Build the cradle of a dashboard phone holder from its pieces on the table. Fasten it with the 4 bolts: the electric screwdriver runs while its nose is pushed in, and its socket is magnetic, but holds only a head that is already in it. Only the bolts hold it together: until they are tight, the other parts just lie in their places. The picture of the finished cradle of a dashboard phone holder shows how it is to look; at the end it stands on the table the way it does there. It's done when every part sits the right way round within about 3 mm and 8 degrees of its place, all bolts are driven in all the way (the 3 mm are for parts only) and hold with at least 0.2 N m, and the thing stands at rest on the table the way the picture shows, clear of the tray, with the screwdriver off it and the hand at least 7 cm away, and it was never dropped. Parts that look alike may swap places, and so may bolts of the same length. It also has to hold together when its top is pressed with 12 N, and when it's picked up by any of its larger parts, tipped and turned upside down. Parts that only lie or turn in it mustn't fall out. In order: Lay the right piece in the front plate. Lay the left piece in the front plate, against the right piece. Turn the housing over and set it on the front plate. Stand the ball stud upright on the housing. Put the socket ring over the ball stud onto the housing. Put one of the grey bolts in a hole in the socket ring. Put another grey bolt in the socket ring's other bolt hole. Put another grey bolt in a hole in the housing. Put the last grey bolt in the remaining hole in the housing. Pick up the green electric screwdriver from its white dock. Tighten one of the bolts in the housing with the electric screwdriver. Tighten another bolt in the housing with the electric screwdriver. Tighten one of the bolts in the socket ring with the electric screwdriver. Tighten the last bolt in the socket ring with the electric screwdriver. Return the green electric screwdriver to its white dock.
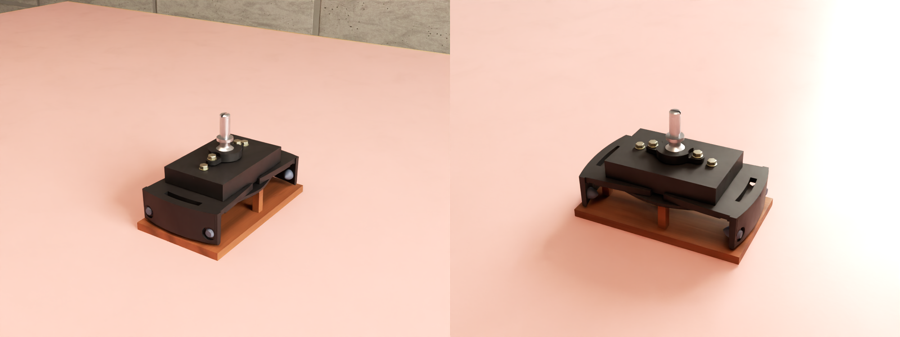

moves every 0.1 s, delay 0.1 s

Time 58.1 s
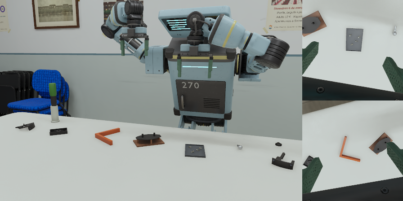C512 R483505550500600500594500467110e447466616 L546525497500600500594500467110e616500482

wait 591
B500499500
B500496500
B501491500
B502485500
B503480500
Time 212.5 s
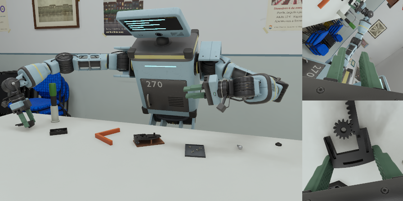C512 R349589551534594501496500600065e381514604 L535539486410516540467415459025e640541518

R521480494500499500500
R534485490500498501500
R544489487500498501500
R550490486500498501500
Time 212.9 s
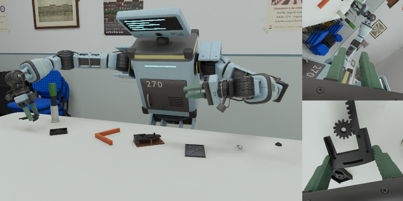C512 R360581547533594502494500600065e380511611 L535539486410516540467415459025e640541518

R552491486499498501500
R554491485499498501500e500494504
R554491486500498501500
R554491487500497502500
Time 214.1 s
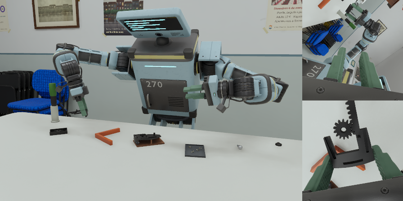C512 R431571527524597504483501599065e385500591 L535539486410516540467415459025e640541518

R553507487499498502500
R553507486499498501500
R552506485499497501500
R552505485500497501500e531493455
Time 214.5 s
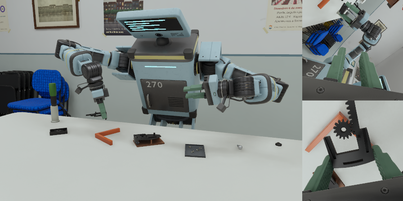C512 R454574521521598503480501598065e394497571 L535539486410516540467415459025e640541518

R553504486500498502500
R554504487499498502500
R554505485499498501500
R551505483500498501500
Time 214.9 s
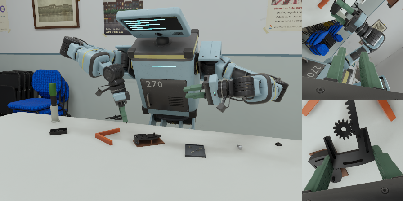C512 R478576515518598504476501597065e411495552 L535539486410516540467415459025e640541518

R550505483500498502500e546501468
R551506485499497502500
R547507487
R539510488499499501500
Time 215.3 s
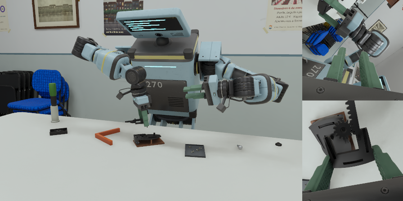C512 R501579508515599504473500596065e431497539 L536539486410516540467415459025e640541518

R527513491500499501500
R516515495
R508514497
R503510499
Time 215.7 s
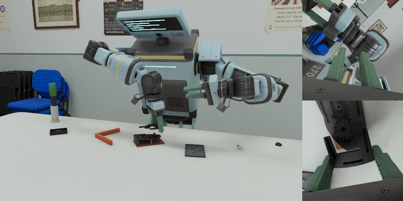C512 R512585504514599505472499596065e441502535 L535539486410516540467415459025e640541518

R501505501
R500502501
hold
hold
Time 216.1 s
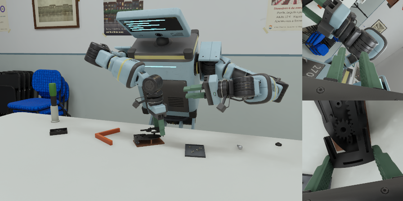C512 R512587504514599504472500596065e441503535 L535539486410516540467415459025e640541518

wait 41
R500502500499499501500
R500505501
R499508502500500501500
R498510502500500502500
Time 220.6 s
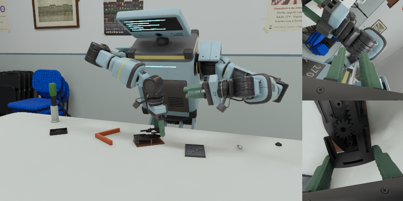C512 R512588505513599504471500596065e442503534 L535539486410516540467415459025e640541518

R498509501
R499506500
R500504500
R500502500
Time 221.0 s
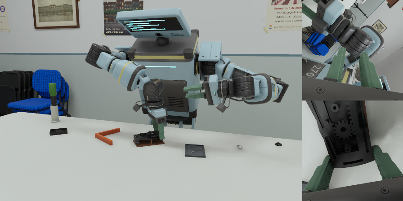C512 R511591505511599504471500596065e442505534 L535539486410516540467415459025e640541518

hold
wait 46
R500501500
hold
R500502500
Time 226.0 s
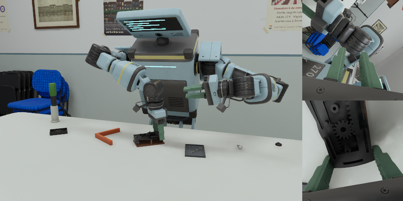C512 R511592505511599504471500596065e442505534 L535539486410516540467415459025e640541518

R500503500
R500503500
R501502500
R500500500
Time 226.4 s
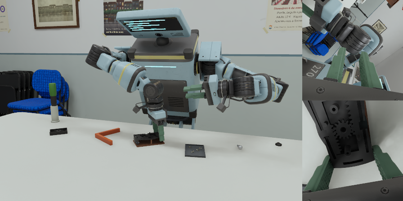C512 R511593505511599504471500596065e442506534 L535539486410516540467415459025e640541518

hold
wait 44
R501500500500500500519
hold
hold
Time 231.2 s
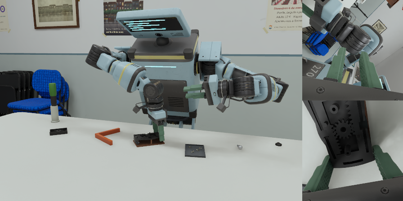C512 R512593505511599504471500596080e443506534 L535539486410516540467415459025e640541518

hold
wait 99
R500498500
R500495500
R500490500
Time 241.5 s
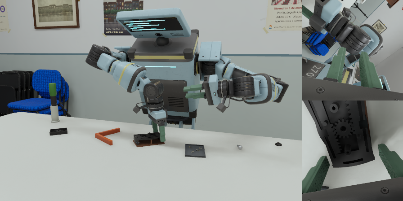C512 R512592505511599504471500596084e442505534 L535539486410516540467415459025e640541518

R499485501
R495480500
R489477500
R480476498500500501486
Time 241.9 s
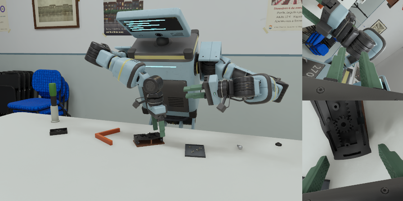C512 R510585505511599503471500596084e439500536 L536539486410516540467415459025e640541518

R469477496
R461477494500499501500
R455478494500499501500
R452480495499499502500
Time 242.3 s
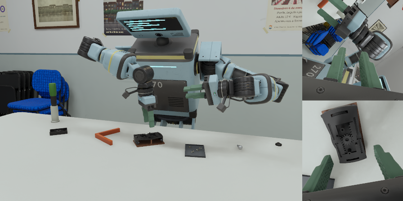C512 R495574503510599503470500595070e426494542 L535539486410516540467415459025e640541518

R450484498
R448488502500500502500
R446493506500500502500e468494527
R448497508500499502500
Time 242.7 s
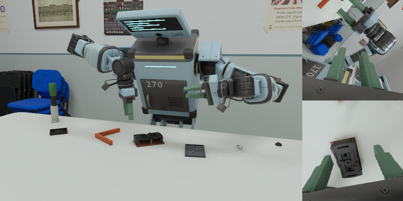C512 R473568503508600502470500595070e412492553 L535539486410516540467415459025e640541518

R449498509
R449498508499499501500
R449499508499500502500
R449498510500500502500e478501529
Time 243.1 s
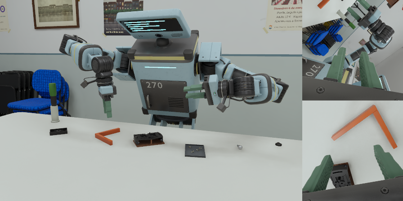C512 R450567507506600501469501595070e399493566 L535539486410516540467415459025e640542518

R450498513500499502500
R451500516
R451503519500500502500
R453506522499500502500e482507536
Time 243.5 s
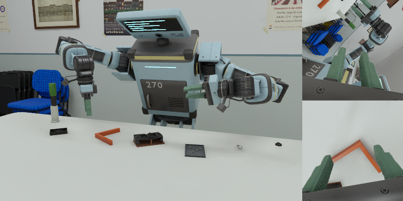C512 R428567513504600501468500595070e389495581 L536539486410516540467415459025e640542518

R455510526
R457512528500499502500
R459513530500499502500e486521540
R463513528
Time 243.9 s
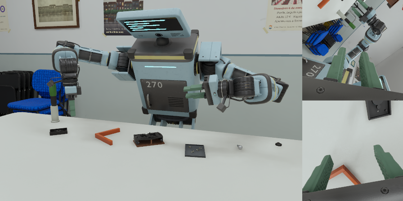C512 R408571525501600500467500594070e382502599 L535539486410516540467415459025e640541518

R467516525500500501500
R476518518500500502500
R485519510
R493516505
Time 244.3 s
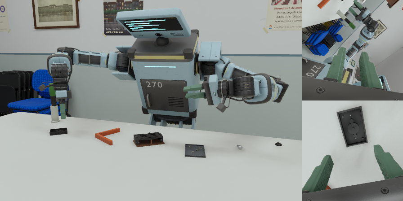C512 R395578535500600500467500594070e380508609 L535539486410516540467415459025e640541518

R498512502
R501507500
hold
hold
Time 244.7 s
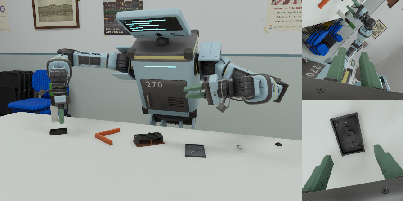C512 R394583536500600500467500594070e380509609 L535539486410516540467415459025e640541518

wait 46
R501501500
R501505500
R502509499
R503516499
